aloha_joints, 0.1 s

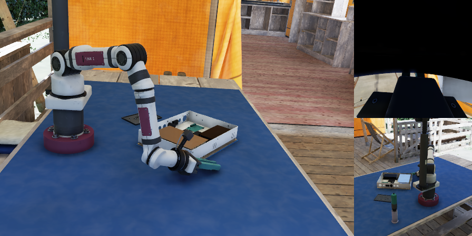R joints 42 71 94 81 78 -3, 495 -149 17, 82 47 -34, -48 88 5, 11. Camera 283 -1167 557, 7 93 -35, 100 -5 8
[0.731, 1.238, 1.636, 1.416, 1.362, -0.056, 0.14]

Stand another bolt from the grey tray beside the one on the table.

[0.745, 1.228, 1.649, 1.402, 1.367, -0.060, 0.15]
